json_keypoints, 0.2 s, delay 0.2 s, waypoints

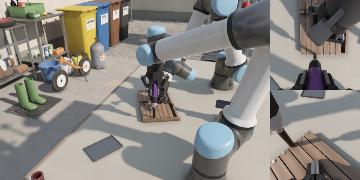R 383 60 812, 22 59 -78, 94 -34 1, 0. L 354 129 946, 1 -3 -100, -90 -44 0, 27. Camera 72 1046 1454, 34 -82 -47, -93 -38 -2
{"right": {"points": [356.6, -11.3, 904.9, 373.1, 63.3, 811.8, 392.0, 56.5, 811.9]}, "left": {"points": [353.0, 132.5, 1065.6, 332.8, 119.0, 945.8, 375.1, 139.9, 945.5]}}

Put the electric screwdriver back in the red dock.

{"right": {"points": [357.4, -9.1, 887.4, 372.8, 62.9, 792.1, 391.6, 56.0, 792.1]}, "left": {"points": [353.4, 132.4, 1062.7, 336.6, 120.8, 942.9, 371.0, 137.7, 942.6]}}
